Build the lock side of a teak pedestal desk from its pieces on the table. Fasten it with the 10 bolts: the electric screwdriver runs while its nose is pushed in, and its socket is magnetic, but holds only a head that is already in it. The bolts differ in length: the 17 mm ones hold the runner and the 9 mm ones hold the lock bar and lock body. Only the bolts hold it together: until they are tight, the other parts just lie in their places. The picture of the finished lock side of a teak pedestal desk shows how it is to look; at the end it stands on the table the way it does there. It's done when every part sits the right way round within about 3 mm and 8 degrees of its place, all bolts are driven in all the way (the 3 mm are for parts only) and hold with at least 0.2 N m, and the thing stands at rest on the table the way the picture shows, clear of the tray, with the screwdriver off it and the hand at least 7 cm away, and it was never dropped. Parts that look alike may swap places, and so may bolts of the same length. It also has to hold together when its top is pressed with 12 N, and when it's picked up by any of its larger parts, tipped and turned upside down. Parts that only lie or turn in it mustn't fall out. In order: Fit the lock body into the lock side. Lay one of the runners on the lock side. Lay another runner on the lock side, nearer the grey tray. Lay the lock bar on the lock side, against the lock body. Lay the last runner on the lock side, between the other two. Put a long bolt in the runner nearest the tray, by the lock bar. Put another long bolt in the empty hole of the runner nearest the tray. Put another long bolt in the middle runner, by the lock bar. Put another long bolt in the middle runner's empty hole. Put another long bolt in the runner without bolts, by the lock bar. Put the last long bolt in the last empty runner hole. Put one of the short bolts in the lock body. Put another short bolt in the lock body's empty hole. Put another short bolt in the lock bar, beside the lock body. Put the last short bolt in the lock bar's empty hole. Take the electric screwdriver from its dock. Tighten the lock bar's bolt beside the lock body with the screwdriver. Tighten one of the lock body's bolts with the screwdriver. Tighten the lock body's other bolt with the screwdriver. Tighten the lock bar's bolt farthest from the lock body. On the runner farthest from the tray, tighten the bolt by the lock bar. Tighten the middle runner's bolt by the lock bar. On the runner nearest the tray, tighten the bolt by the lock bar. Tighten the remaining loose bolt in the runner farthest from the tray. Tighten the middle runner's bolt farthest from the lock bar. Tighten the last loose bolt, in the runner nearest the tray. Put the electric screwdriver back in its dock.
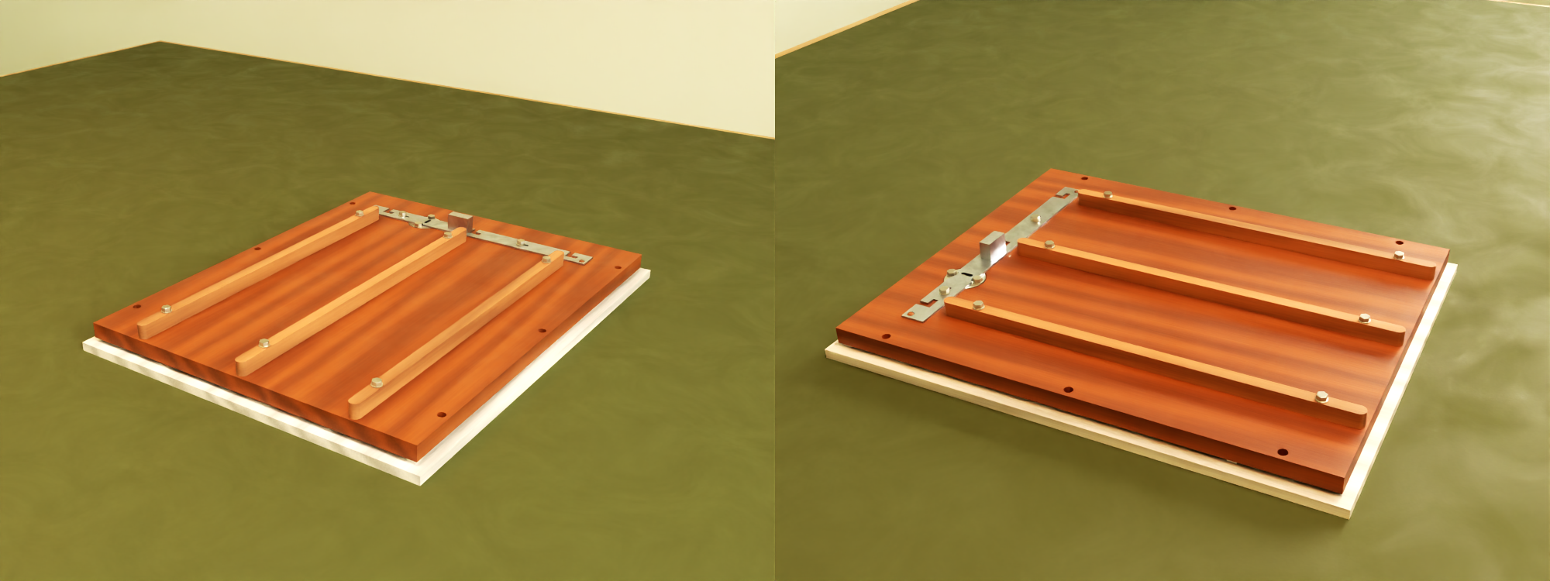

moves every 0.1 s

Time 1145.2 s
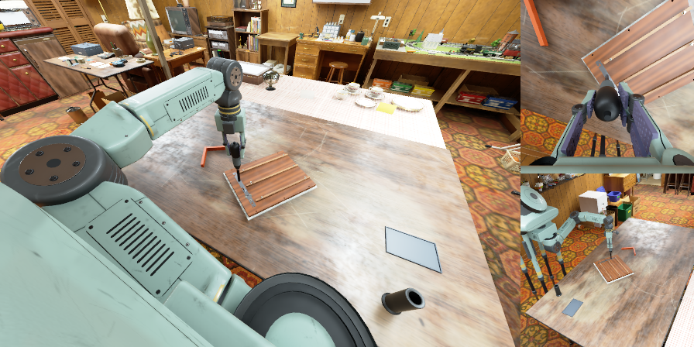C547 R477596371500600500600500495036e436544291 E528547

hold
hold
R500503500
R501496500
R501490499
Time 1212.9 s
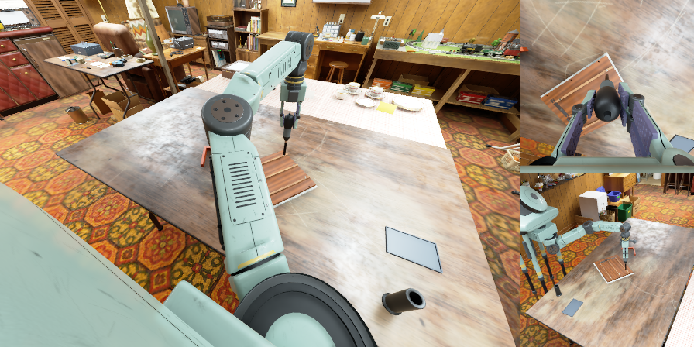C547 R526589406500600499600500495036e483546329 E528547

hold
hold
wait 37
R500500503
R499502507
R499503509
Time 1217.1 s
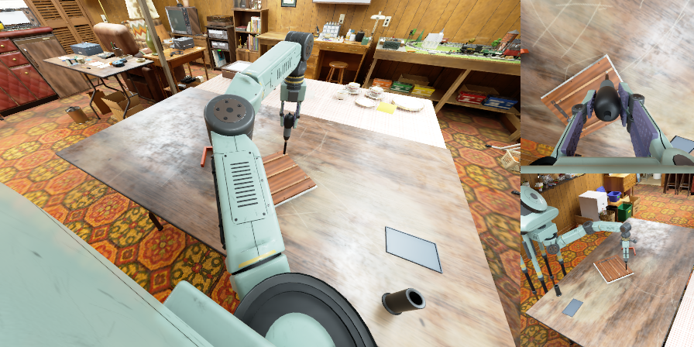C547 R526589408500600500600500495036e485547329 E528547

R499503508
R500501505
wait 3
R500499500
hold
hold
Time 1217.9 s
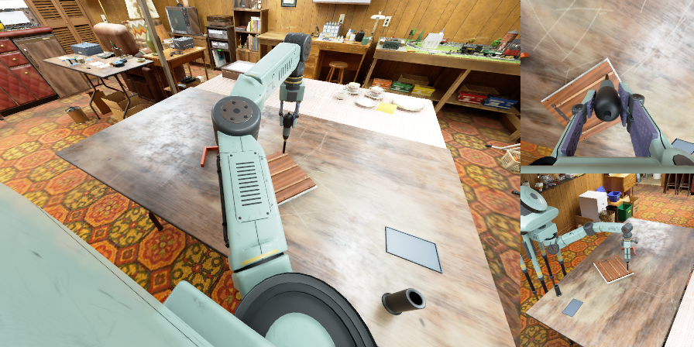C547 R526590410500600500600500495036e487547330 E528547

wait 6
R501499500
hold
R501499499
hold
R500498500
hold
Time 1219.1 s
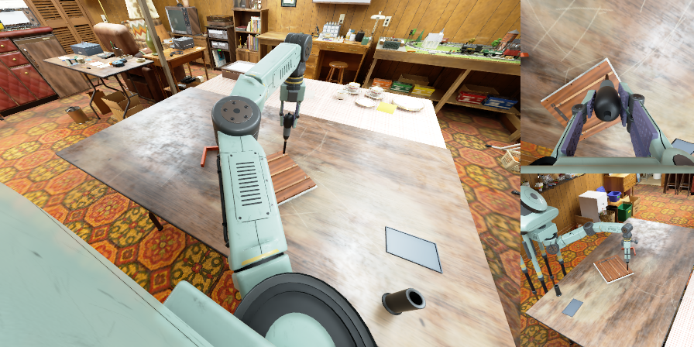C547 R527590410500600500600500495036e487547330 E528547

hold
hold
hold
hold
hold
hold
hold
hold
hold
R500499499
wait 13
R499500499
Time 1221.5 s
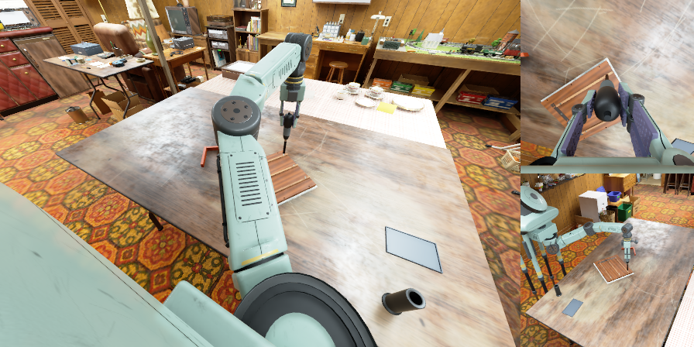C547 R527590410500600500600500495036e487547330 E528547

R499501499
R499502500
R500502500
hold
R499501500
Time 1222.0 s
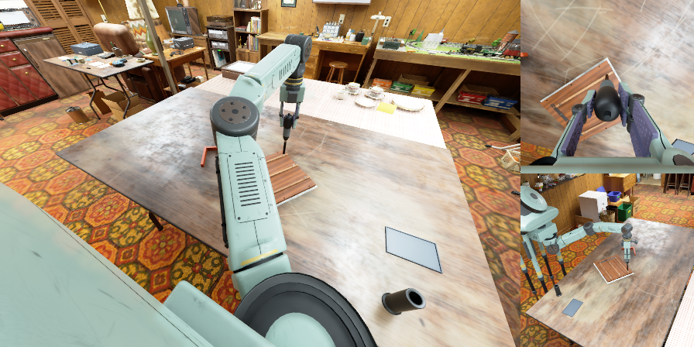C547 R526591410500600500600500495036e487548330 E528547

R499501500
R499500499
hold
hold
hold
R500500499
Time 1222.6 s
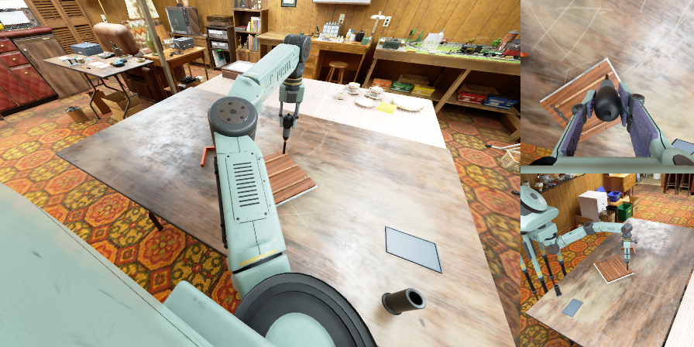C547 R526591410501600500600499495036e486548330 E528547

hold
hold
hold
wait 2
R499501499
R499503499
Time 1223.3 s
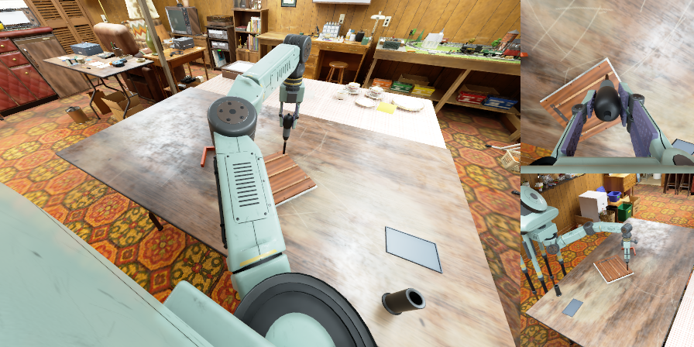C547 R526591409501600501600499495036e485548330 E528547

hold
R500504499
hold
R500504499
hold
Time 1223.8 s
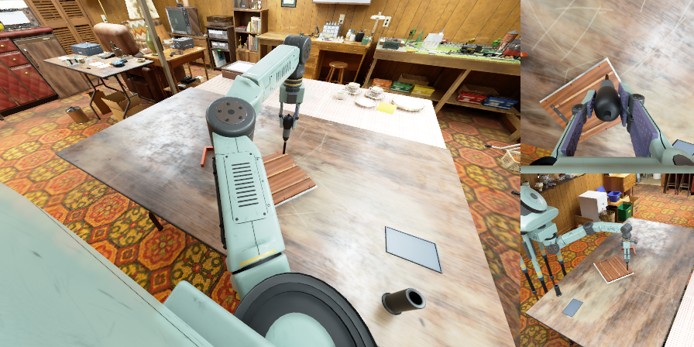C547 R526591409501600501600499495036e485548330 E528547

R499504500
R500504500
R500504500
hold
hold
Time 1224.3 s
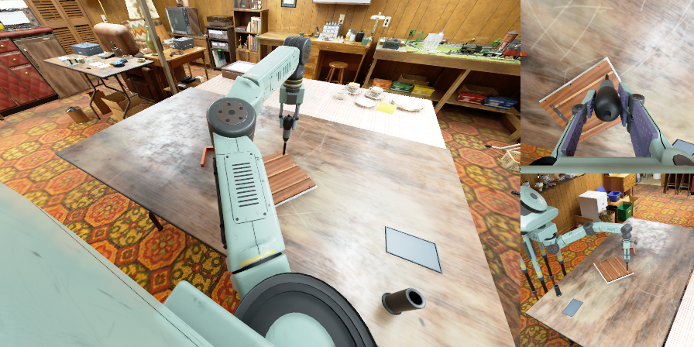C547 R526592409501600500600499495036e485548330 E528547

R499504500
hold
hold
R500504500
R500505500
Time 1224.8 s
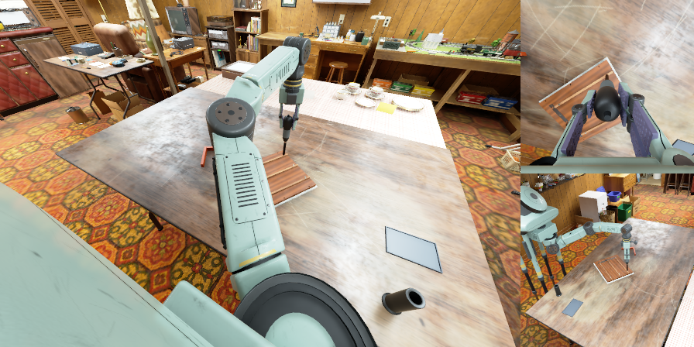C547 R526592409501600500600499495036e485548330 E528547

hold
hold
hold
hold
hold
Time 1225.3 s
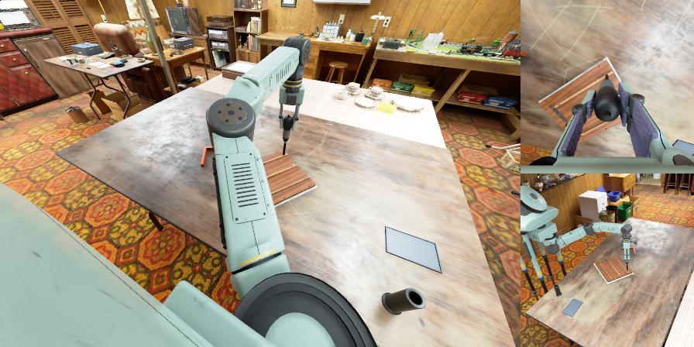C547 R526592409501600500600499495036e485548330 E528547

R499505500
hold
hold
hold
hold
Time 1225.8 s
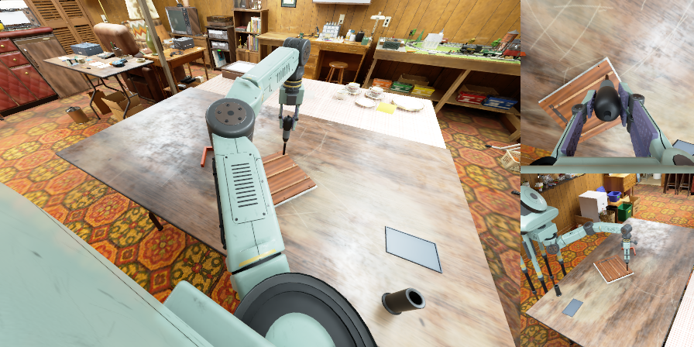C547 R526593409501600500600499495036e484548330 E528547

hold
hold
R500505500
hold
hold
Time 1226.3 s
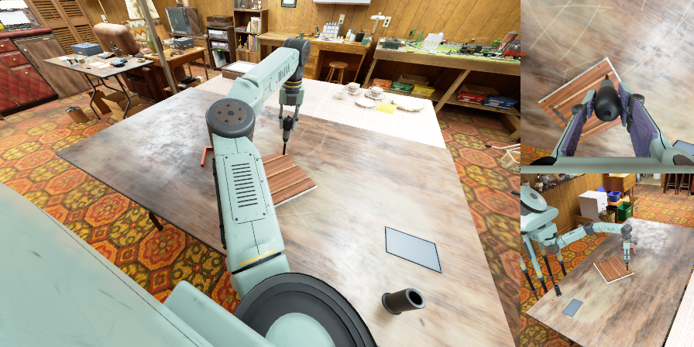C547 R526593409501600500600499495036e485549330 E528547

hold
hold
hold
hold
R499505500
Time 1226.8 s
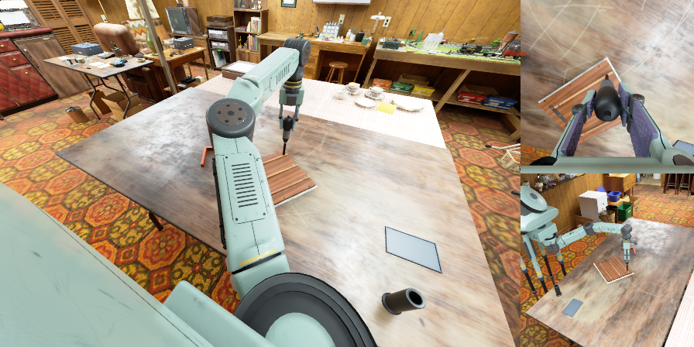C547 R526593409501600500600499495036e485549330 E528547

hold
hold
hold
hold
hold
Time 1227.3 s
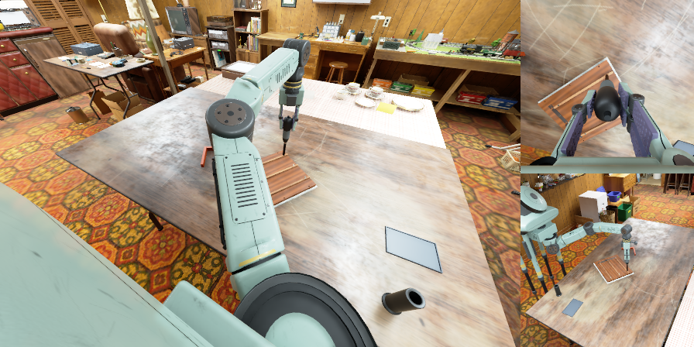C547 R526593409501600500600499495036e484549330 E528547

hold
hold
R500505500
hold
hold
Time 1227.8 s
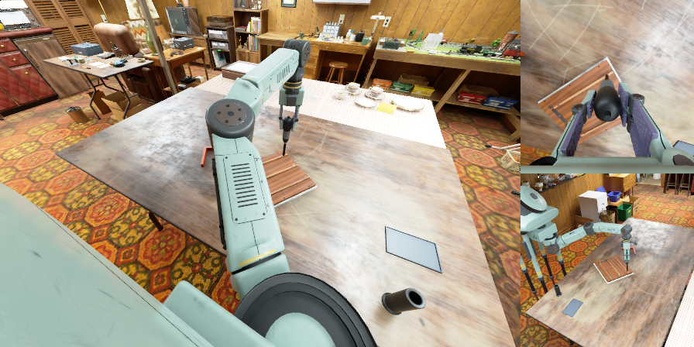C547 R526593409501600500600499495036e484549330 E528547

hold
hold
hold
hold
hold
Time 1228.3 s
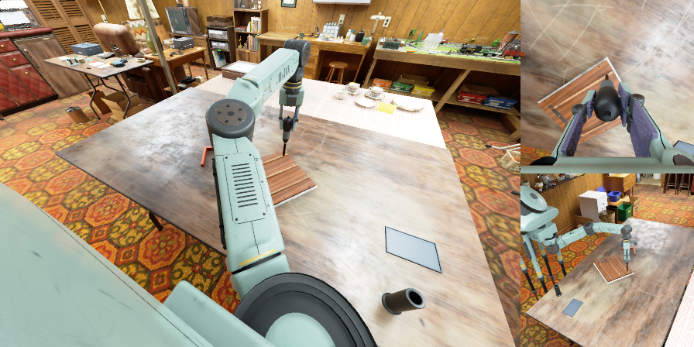C547 R526593409501600500600499495036e484549330 E528547

R499504500
R499505500
hold
hold
hold
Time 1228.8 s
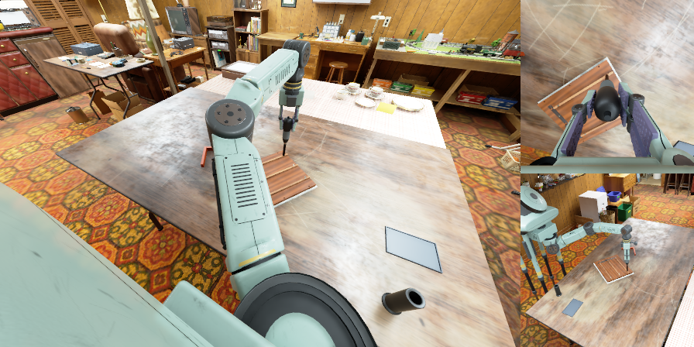C547 R526594409501600500600499495036e484549330 E528547

hold
hold
hold
hold
hold
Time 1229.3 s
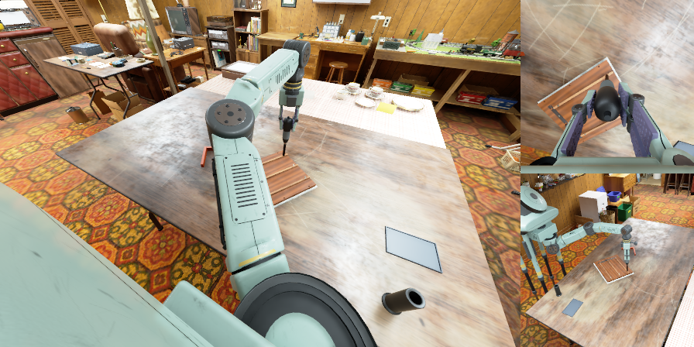C547 R526594409501600500600499495036e484549330 E528547

hold
R499505500
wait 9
R500502500
R500495501
R500490501
R500492501
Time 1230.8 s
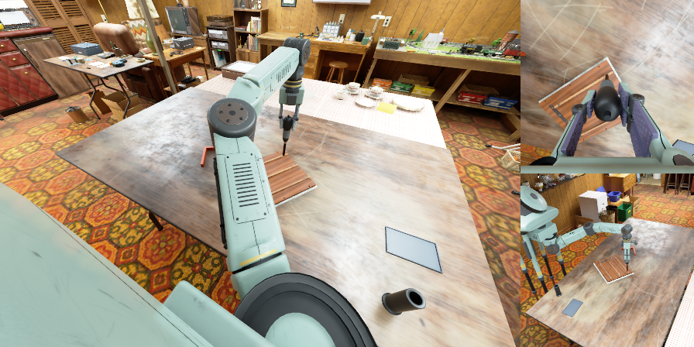C547 R526592409501600499600499495036e485548330 E528547

hold
hold
hold
hold
hold
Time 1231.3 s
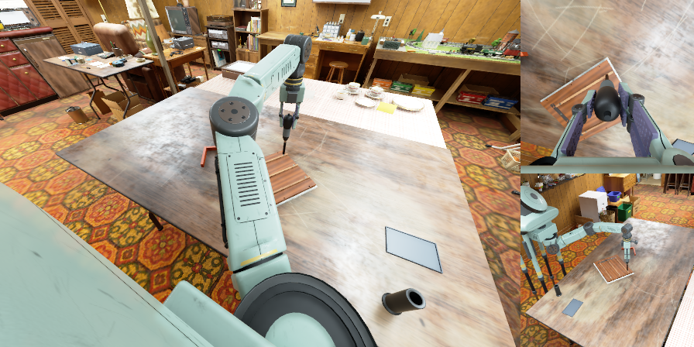C547 R526591409500600500600500495036e486548330 E528547

hold
R501497499
R502493497
R505491490
R510493477
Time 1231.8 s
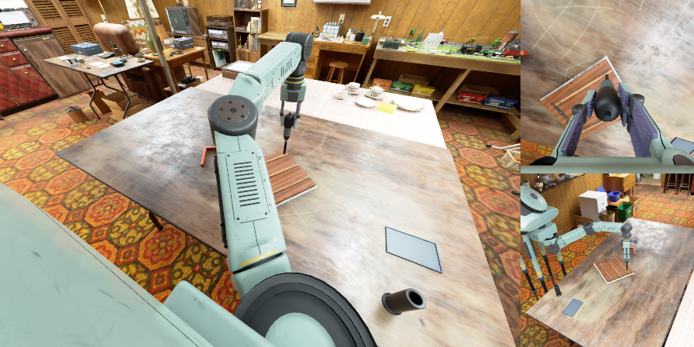C547 R527589408500600500600500495036e485547329 E528547

R515495467
R518496462
R517498463
R512500473
R507500484
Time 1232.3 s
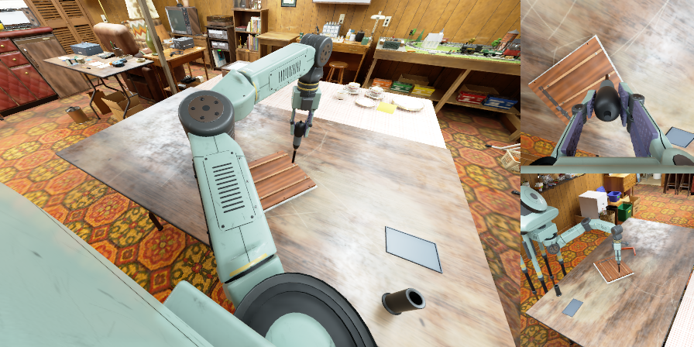C547 R535588392500600500600500495036e475543324 E528547

hold
R501499498
R500499500
hold
hold
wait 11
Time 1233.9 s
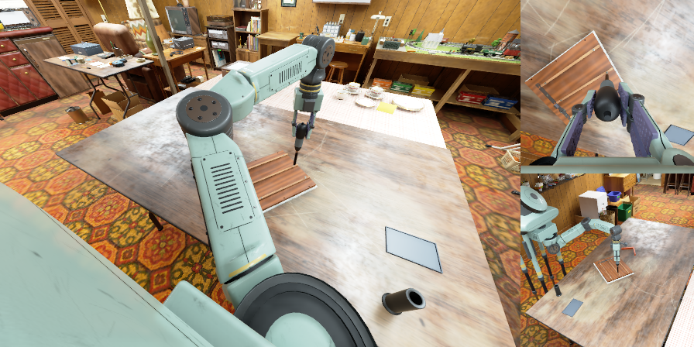C547 R536588389500600500600500495036e475543324 E528547

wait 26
R500501502
R500502503
R500503504
R500503504
hold
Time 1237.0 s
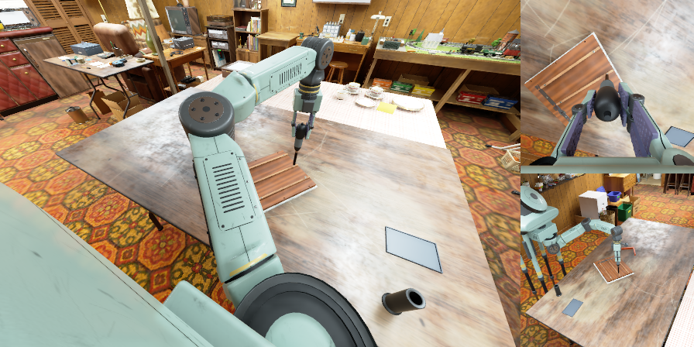C547 R536590390500600500600500495036e476544325 E528547

hold
hold
hold
hold
hold
hold
hold
hold
hold
hold
R501499500
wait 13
R499499500
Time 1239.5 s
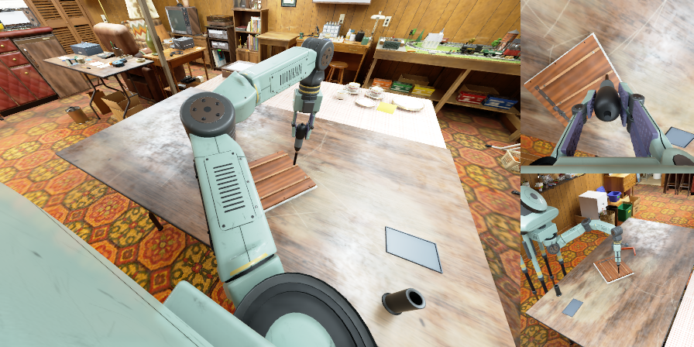C547 R536590391500600500600500495036e476544325 E528547

hold
hold
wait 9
R500500500
R500501500
R500502500
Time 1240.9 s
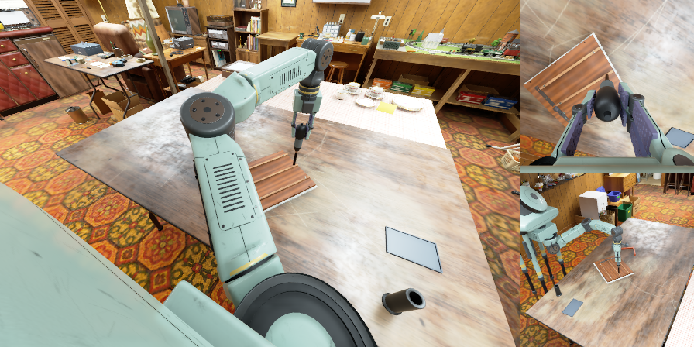C547 R536591391500600500600500495036e476544325 E528547

R500502500
hold
hold
R501500500
R501500501
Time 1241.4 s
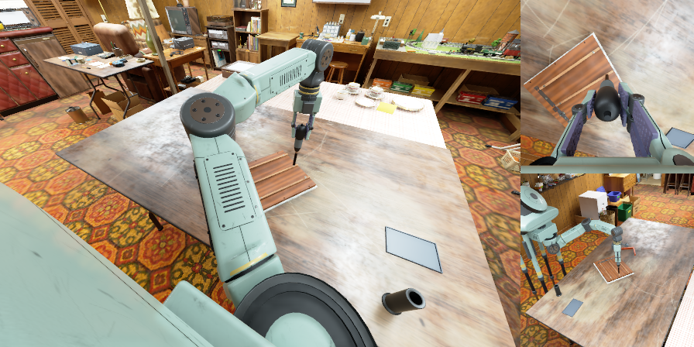C547 R536591391500600500600500495036e476544325 E528547

hold
R500499501
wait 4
R500499500
hold
hold
hold
R500501500
R500504500
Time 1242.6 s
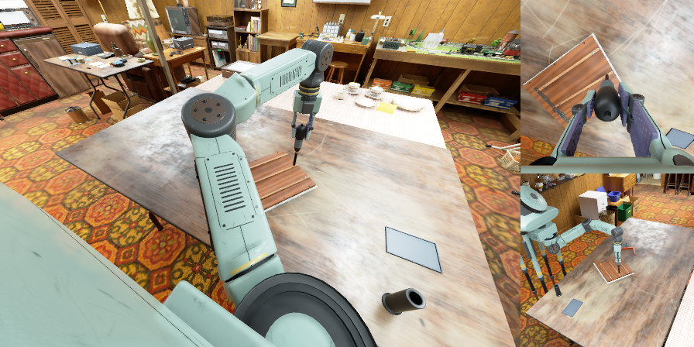C547 R536591391500600500600500495036e476544326 E528547

R500505500
R500506500
hold
hold
hold
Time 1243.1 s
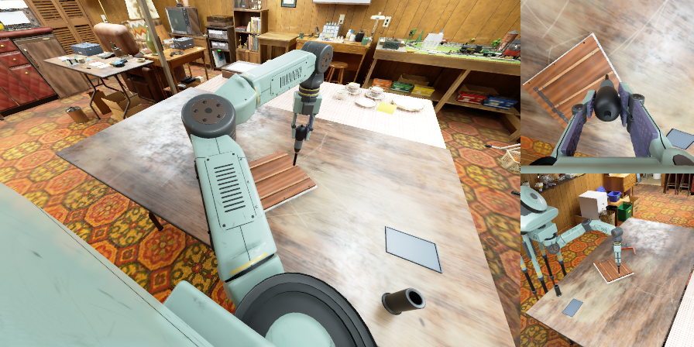C547 R536592391500600500600500495036e476545326 E528547

hold
R500505501
hold
hold
hold
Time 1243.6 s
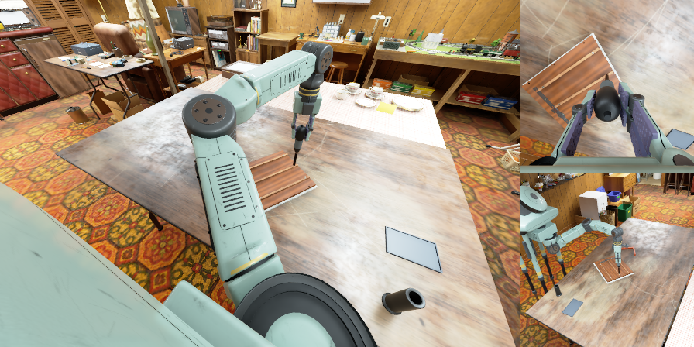C547 R537592392500600500600500495036e476545326 E528547

hold
hold
hold
R500505500
hold
